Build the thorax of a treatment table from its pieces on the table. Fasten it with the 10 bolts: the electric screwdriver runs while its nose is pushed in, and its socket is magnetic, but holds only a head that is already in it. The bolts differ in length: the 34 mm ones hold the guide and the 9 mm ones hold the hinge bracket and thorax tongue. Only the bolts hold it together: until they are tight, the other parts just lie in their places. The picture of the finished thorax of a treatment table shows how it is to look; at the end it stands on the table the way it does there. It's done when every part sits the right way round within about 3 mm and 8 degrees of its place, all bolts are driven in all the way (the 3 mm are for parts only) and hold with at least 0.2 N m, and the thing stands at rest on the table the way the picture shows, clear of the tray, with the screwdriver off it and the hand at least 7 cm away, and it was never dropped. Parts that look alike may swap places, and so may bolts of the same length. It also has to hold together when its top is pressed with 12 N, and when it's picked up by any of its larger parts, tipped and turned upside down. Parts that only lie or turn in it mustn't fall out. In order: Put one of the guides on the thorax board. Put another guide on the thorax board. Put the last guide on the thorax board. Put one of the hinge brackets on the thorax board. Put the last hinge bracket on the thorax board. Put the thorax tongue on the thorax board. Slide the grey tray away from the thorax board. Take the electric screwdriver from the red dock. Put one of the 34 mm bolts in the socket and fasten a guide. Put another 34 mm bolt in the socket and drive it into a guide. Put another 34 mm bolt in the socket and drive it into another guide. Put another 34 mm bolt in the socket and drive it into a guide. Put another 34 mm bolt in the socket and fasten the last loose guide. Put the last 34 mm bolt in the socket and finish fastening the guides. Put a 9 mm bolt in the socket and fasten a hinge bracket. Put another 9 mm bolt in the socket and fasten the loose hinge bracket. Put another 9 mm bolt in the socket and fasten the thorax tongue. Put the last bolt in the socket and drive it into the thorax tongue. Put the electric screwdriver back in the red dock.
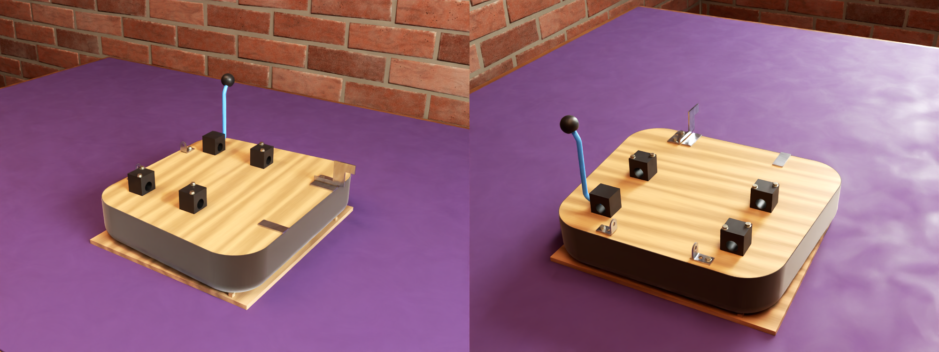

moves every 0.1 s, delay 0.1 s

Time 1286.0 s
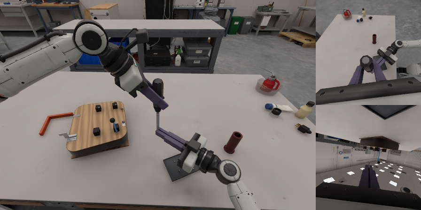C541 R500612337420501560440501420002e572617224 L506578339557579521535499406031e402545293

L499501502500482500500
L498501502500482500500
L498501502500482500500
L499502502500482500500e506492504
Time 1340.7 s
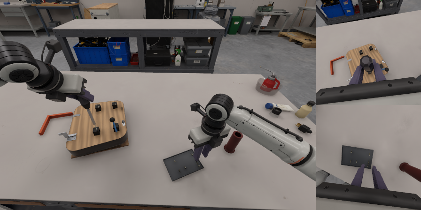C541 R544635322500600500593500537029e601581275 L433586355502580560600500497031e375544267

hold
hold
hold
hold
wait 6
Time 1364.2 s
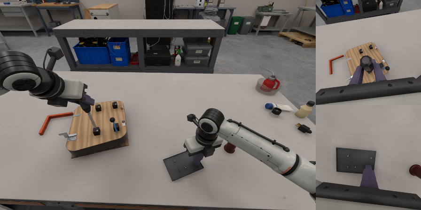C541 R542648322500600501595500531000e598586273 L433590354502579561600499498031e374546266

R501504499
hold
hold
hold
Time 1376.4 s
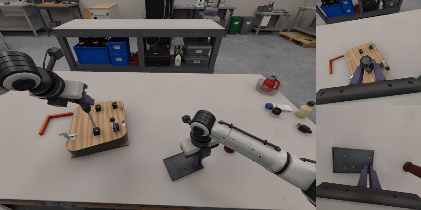C541 R543648322513599505594486531008e595586275 L433590354502579561600499498031e374546265

R499502500
R498502499
R497501499
R497501500
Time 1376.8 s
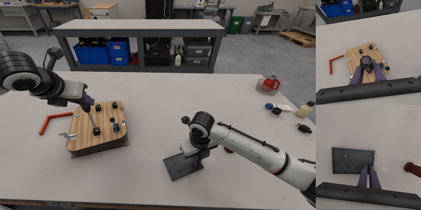C541 R542649322513599505594486531008e594586275 L433590354502579561600499498031e374546265

R498501500499500501500
R499500500499500503500
R500500500499500505500
R501501499498500506500
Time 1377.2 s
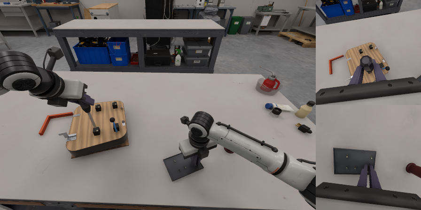C541 R542649322510599504595489531008e595587274 L433590354502579561600499498031e374546265

R501501500498500507500
R501501500498500506500
R501501500499500504500
hold
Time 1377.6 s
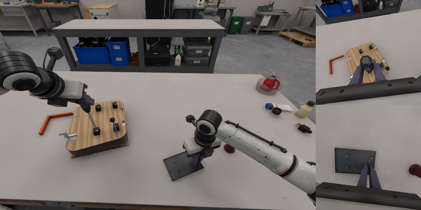C541 R542649322501600501595499531008e598587272 L433590354502579561600499498031e374546265

R500500500
R500500500500500500492
hold
hold
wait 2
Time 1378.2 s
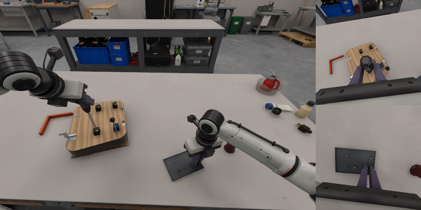C541 R542649322500600501595499531002e598587272 L433590354502579561600499498031e374546265

hold
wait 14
R500499500
R500497500e502496502
R500490501
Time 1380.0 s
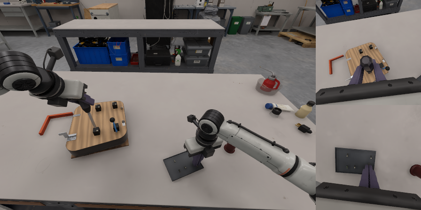C541 R542649322500600501595499531002e598586273 L433590354502579561600499498031e374546265

R500484501
R499480500500501501500
R498479500501504502500
R496482501502508504500
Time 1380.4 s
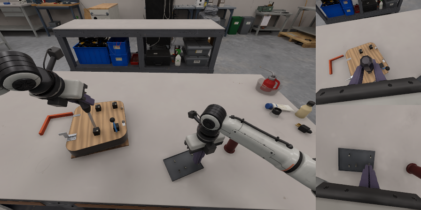C541 R542642322499600502596500530002e599584274 L433590354502579561600499498031e374546265

R494488502503511506500
R492493503504513507500
R491495504504514508500
R490495504504515509500
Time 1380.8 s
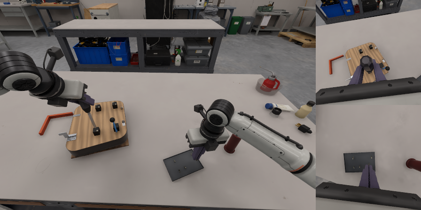C541 R539637323491599507599508513002e601585271 L433590354502579561600499498031e374546265

R490495504504515510500
R490496503504515510500
R490496503503515510500
R491496503502515510500
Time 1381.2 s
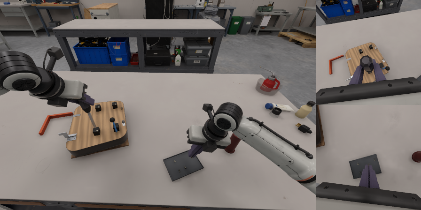C541 R534635325479596517597523490002e603589266 L433590354502579561600499498031e374546265

R491496503502515511500
R491496504501514511500
R490495504501514511500
R490495503501514512500
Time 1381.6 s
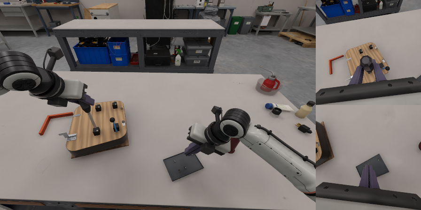C541 R530633327468592525587539470002e604593260 L433590354502579561600499498031e374546265

R490495503501513512500
R491494504500513512500
R491494503499513513500
R490494503499513513500
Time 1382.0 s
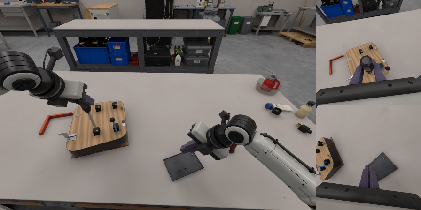C541 R525630328457584533570554453002e604597254 L433590354502579561600499498031e374546265

R490494503499512513500
R491493503498512514500e499507487
R491493503498512514500 L501498500
R491494503498511514500 L502495499
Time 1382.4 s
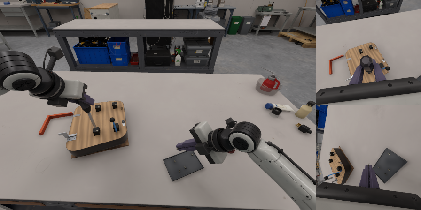C541 R521628330448575540547564440002e603600248 L433590354502579561600499498031e374546266

R491495503497511514500 L504489498499502500500
R491495503497511514500 L509477498499504501500
R491494503497510515500 L513467498498506501500e506486510
R491493504496509515500e492509487 L515461497497507501500
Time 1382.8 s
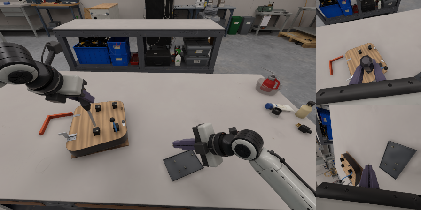C541 R517625331439565546521569431002e600604241 L436583353504580560600500493031e376542268

R492493504496509515500 L517461497497508501500e510484514
R491493503496509515500 L520468497497511502500
R492492503496509515500e489511487 L524475496497513502500
R491494502495508516500 L527487494497514501500e511494512
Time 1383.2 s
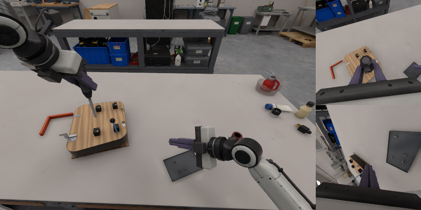C541 R513623333432553551495566425002e595609236 L444568352511583554598502478031e381538275

R492494503495507516500e489509488 L529493494497516501500
R492493503495507516500 L531497492497517500500
R491493502495506516500 L533500491497517500500
R491495503494506516500 L533501491498517500500
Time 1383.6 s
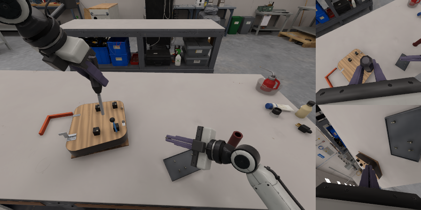C541 R509619334427540555471555422002e590612231 L457565349522586545589501455031e385535280

R492493504494505517500 L533498491499517499500
R492493502495504517500 L533499492499517499500
R492493502495504516500 L533500493499517499500
R492494502494504516500 L533499494500517498500
